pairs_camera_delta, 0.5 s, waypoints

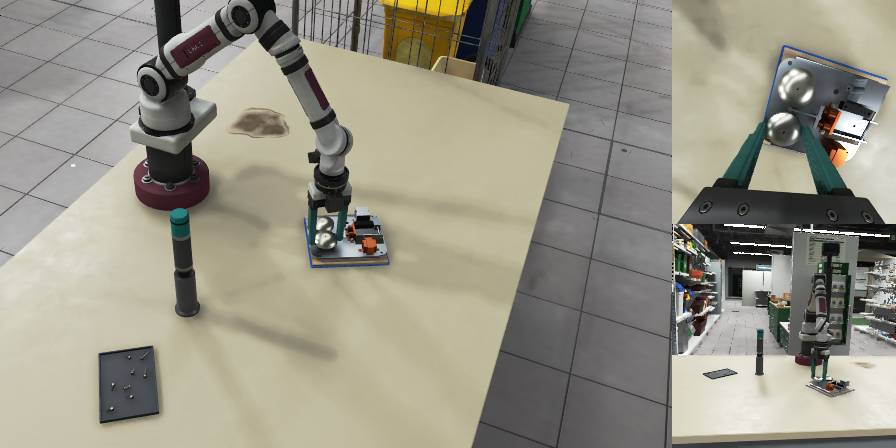R -22 27 1556, -7 76 64, 95 -15 29, 51. Camera 1820, 7 -76 -64

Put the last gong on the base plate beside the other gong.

position x=+0 y=+7 z=+4 rotation rx=+0.0 ry=+0.1 rz=-0.1 grip=-10
